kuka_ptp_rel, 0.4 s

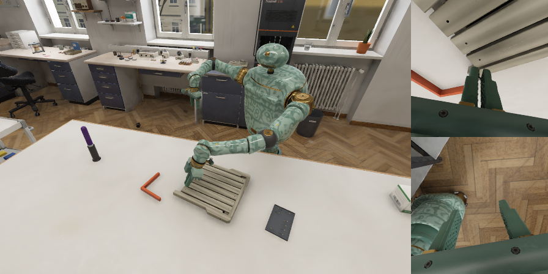R joints 133 80 -125 120 -119 101 -3, 412 -391 151, 0 0 -100, 17 -98 0, 58. L joints 88 20 -80 47 90 -72 38, 744 204 73, 41 -7 -91, 19 98 1, 6. Torso joints 245. Base. Camera 977 821 823, -39 -71 -58, -88 47 0

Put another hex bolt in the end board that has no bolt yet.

R: PTP_REL {A1 -0.03, A2 0.00, A3 -0.01, A4 -0.06, A5 0.02, A6 -0.04, A7 -0.04}
L: PTP_REL {A1 -0.71, A2 -0.67, A3 0.11, A4 -1.33, A5 -0.55, A6 1.05, A7 -0.94}
L: GRIP(0.0)
